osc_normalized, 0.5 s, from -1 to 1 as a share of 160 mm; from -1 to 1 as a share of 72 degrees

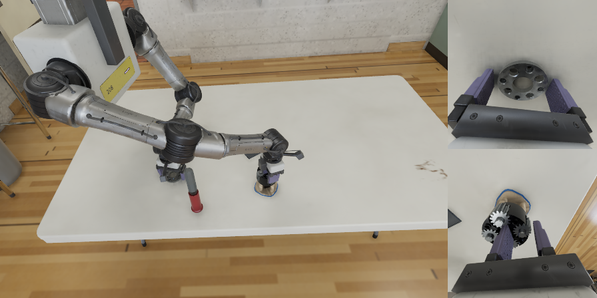R 645 -62 116, 0 0 -100, 50 -86 0, 39. L 220 -51 13, -1 0 -100, -100 2 1, 94. Base. Camera 669 -725 940, -20 67 -72, 97 23 -6

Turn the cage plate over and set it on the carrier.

[0.000, 0.000, 0.006, 0.000, 0.000, 0.000, 0.18, 0.002, -0.002, 0.015, 0.000, 0.000, 0.000, -0.44, 0.000, 0.000, 0.000]
